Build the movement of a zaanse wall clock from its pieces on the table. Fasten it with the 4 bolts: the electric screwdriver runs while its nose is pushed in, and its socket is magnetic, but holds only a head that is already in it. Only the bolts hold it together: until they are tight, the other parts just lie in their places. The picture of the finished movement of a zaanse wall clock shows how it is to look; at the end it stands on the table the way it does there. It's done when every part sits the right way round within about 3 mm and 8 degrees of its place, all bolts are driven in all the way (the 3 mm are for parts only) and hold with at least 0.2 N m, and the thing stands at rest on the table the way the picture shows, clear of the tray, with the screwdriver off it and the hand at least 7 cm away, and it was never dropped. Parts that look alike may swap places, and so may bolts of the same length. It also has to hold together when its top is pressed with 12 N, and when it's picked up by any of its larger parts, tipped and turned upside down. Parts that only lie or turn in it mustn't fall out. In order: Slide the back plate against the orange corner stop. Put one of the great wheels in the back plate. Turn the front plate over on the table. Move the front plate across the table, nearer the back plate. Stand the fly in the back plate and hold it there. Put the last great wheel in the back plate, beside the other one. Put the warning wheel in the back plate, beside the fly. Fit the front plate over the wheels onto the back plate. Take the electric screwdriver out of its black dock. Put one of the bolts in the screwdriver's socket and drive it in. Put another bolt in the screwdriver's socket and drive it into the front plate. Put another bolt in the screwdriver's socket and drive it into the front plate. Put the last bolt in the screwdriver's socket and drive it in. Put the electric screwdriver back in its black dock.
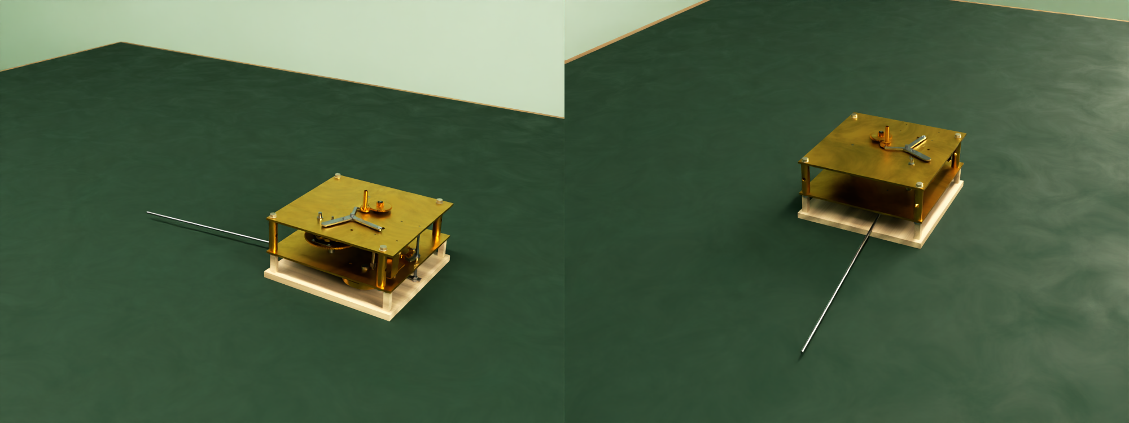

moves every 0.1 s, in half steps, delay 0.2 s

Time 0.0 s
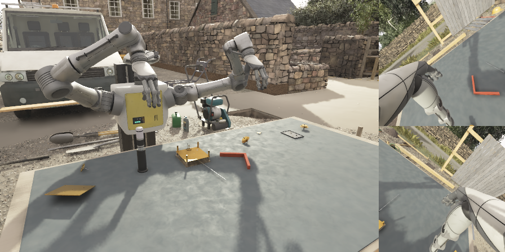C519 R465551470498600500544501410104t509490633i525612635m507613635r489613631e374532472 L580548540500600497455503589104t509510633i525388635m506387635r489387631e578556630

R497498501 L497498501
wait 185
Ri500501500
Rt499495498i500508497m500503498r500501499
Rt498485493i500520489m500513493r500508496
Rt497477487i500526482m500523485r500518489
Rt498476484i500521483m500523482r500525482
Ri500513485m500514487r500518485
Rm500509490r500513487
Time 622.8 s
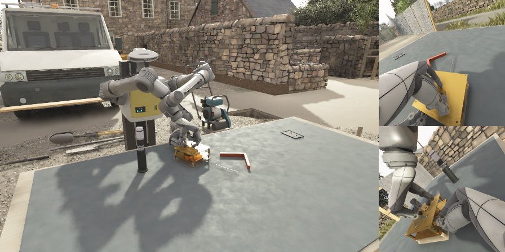C519 R494625529566526429426512434000t517542634i518554635m507549568r489547560e444544561 L503618513502596472400503504014t516470621i518428624m507452572r489455564e521541594

Rt505509497
Rt505509497
Rt505509497
Rt505509497
Rt505509497
Rt505509497
Rt505509497
Rt505509497
Rt505509497
Rt505509497
Rt505509497
Rt505509497
Rt505509497
Rt505509497
Rt505509497
Rt505509497
Rt505509498
Rt505509498
Rt505509497
Rt505509497
Rt505508497
Rt505508497
Rt505508497 L497504501
Rt505509497
Rt505509497 L500502500
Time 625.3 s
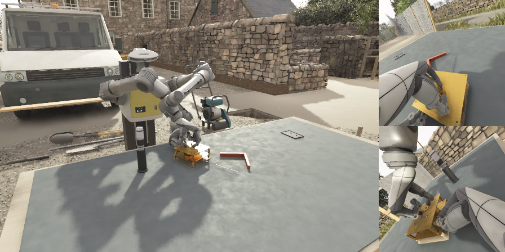C519 R494625529566526429426511434000t517542633i518554635m507549568r489547560e444544561 L503618513502596472400503504014t516470621i518428624m507452572r489455564e521541594

Rt505509497
Rt505509497
Rt505509497
Rt505509497
Rt505509497
Rt505509497
Rt505509497
Rt505509497
Rt505509497
Rt505509497
Rt505509497
Rt505509497
Rt505509497
Rt505509497
Rt505509497
Rt505509497
Rt505509497
Rt505509497
Rt505509497
Rt505509497
Rt505509497
Rt505509497 L497500501
Rt505509497
Rt505508498 Lt500495499
Rt505508498 Lt500495499
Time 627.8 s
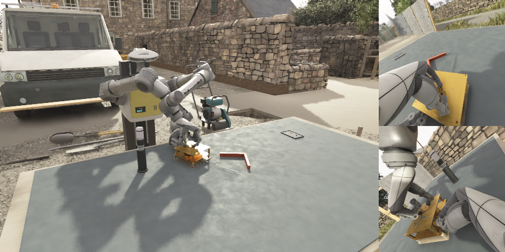C519 R494625529566526429426512434000t517542633i518554635m507549568r489547560e444544561 L503618513502596472400503504014t516470622i518428624m507452572r489455564e521541594

Rt505509497 L498498499t500495499
Rt505509497 Lt500495499
Rt505509497 Lt500495499
Rt505508497 Lt500495499
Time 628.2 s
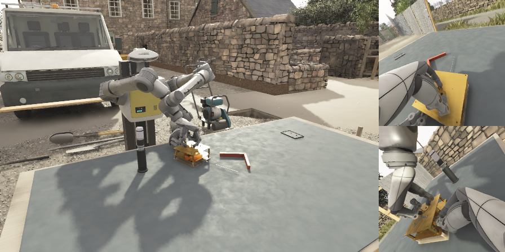C519 R494625529566526429426512434000t517542634i518554635m507549568r489547560e444544561 L503618513502596472400503504014t516470622i518428624m507452572r489455564e521541594

Rt505508497 Lt500495499
Rt505509497 Lt500495499
Rt505509497 Lt500495499
Rt505509498 Lt500495499
Rt505509498 Lt500495499
Rt505509497 Lt500495499
Rt505509497 Lt500495499
Rt505509497 Lt500495499
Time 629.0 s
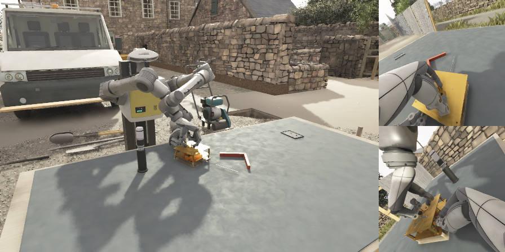C519 R494625529566526429426512434000t517542634i518554635m507549568r489547560e444544561 L503618513502596472400503504014t516470622i518428624m507452572r489455564e521541594

Rt505508497 Lt500495499
Rt505508497 Lt500495499
Rt505508497 Lt500495499
Rt505509497 Lt500495499
Rt505509497 Lt500495499
Rt505509498 Lt500495499
Rt505509498 Lt500495499
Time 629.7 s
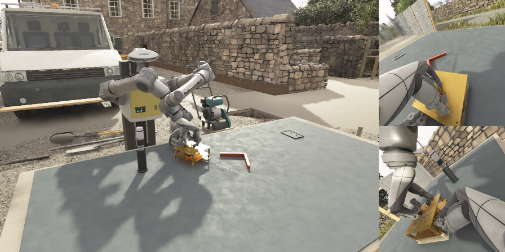C519 R494625529566526429426512434000t517542634i518554635m507549568r489547560e444544561 L503618513502596472400503504014t516470622i518428624m507452572r489455564e521541594

Rt505509497 Lt500495499
Rt505509497 Lt500495499
Rt505509497 Lt500495499
Rt505508497 Lt500495499
Rt505508497 Lt500495499
Rt505509497 Lt500495499
Rt505509497 Lt500495499
Rt505509497 Lt500495499
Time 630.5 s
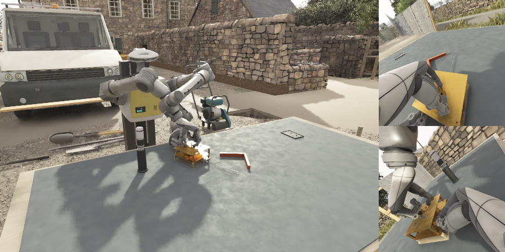C519 R494625529566526429426512434000t517542633i518554635m507549568r489547560e444544561 L503618513502596472400503504014t516470622i518428624m507452572r489455564e521541594

Rt505509497 Lt500495499
Rt505509497 Lt500495499
Rt505509497 Lt500495499
Rt505509497 Lt500495499
Rt505509497 Lt500495499
Rt505509497 Lt500495499
Rt505509497 Lt500495499
Rt505509497 Lt500495499
Rt505509497 Lt500495499
Rt505509497 Lt500495499
Rt505509497 Lt500495499
Rt505509497 Lt500495499
Rt505509497 Lt500495499
Rt505509497 Lt500495499
Rt505509497 Lt500495499
Rt505509497 Lt500495499
Rt505509497 Lt500495499
Rt505509497 Lt500495499
Rt505509497 Lt500495499
Rt505509497 Lt500495499
Rt505509497 Lt500495499
Rt505509497 Lt500495499
Rt505509497 Lt500495499
Rt505509498 L499496502t500495499
Rt505509498 Lt500495499
Rt505509497 Lt500495499
Rt505509497 Lt500495499
Rt505509497 Lt500495499
Rt505508497 Lt500495499
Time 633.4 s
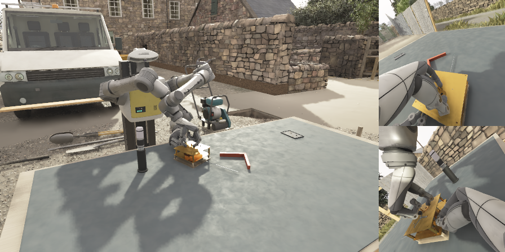C519 R494625529566526430426512434000t517542634i518554635m507549568r489547560e444544561 L503618513502596472400503504014t516470622i518428624m507452572r489455564e521541594

Rt505508497 Lt500495499
Rt505508497 L498498499t500496499i501505498
Rt505509497 Lt500499500i500501499m500501502r500501502
Rt505509497 Lt499505500i499495500m500501506r500501505
Rt505509497 Lt499508500i499492500m500501508r500501506
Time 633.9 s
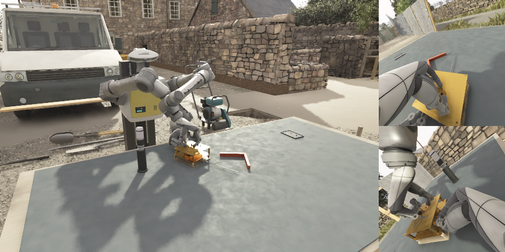C519 R494625529566526429426512434000t517542633i518554635m507549568r489547560e444544561 L503618513502596472400503504014t516470622i518429624m507452572r489455564e521541594

Rt505509497 Lt499508500i499492500r500501506
Rt505509497 L498498503
Rt505509497 Li500499500
Rt505509497
